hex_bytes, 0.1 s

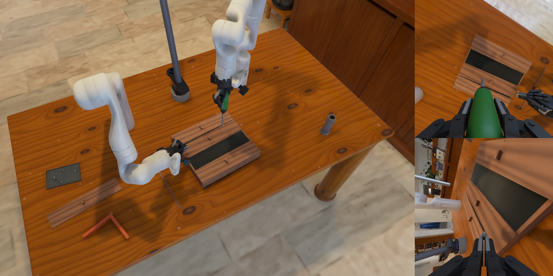R -100 1091 716, 46 54 70, -13 82 -55, 2. L 69 892 817, 0 100 -1, -54 -1 -84, 39. Camera 1966, 0 82 58, 100 -1 0

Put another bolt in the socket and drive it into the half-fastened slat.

8707E485C85181A685FFF800800800800800800FFF
